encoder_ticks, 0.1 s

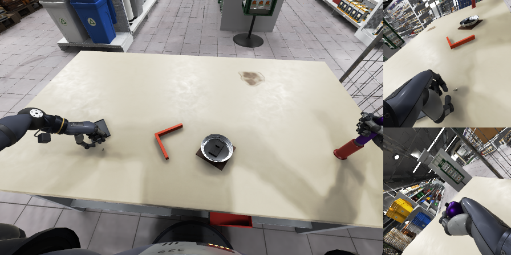R joints 2 38 37 72 115 -64 6, 514 -524 943, 49 87 -1, 87 -49 4, 0, tips 33 59 106, 20 36 73, 5 36 72, -9 32 65, -21 31 61. L joints 33 75 -54 81 121 -57 -62, 448 420 775, -18 -14 -97, -64 77 0, 2, tips 18 -34 107, 18 -60 108, 6 -43 74, -10 -40 66, -21 -39 60. Torso joints 655. Base. Camera 126 4 1358, 60 4 -80, 7 -100 0
2075,2478,2465,2865,3361,1319,2115,0,33,59,106,20,36,73,5,36,72,-9,32,65,-21,31,61,2427,2898,1437,2974,3427,1397,1348,2,18,-34,107,18,-60,108,6,-43,74,-10,-40,66,-21,-39,60,655,0,0,2048

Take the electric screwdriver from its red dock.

2048,2501,2470,2917,3338,1343,2170,0,34,74,97,21,44,51,6,43,50,-9,40,50,-22,41,47,2425,2901,1437,2977,3430,1399,1346,2,18,-34,107,18,-59,108,6,-43,74,-10,-40,65,-21,-39,60,655,0,0,2048
